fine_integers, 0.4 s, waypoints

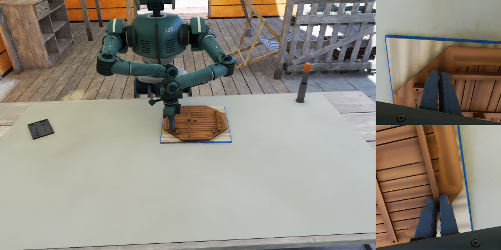R 322 63 30, 14 0 -99, -1 -100 0, 7. L 479 61 40, 0 0 -100, -98 21 0, 5. Base. Camera 1610 95 793, -83 3 -55, 5 100 -1
32170,6260,2969,-31325,145,-2201,709,47935,6074,4014,-19677,24439,-43,460,0,0,0

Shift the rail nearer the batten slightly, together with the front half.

32373,6408,2869,-31290,86,-2139,0,47939,6218,1618,-19737,24461,82,0,5,-2,1
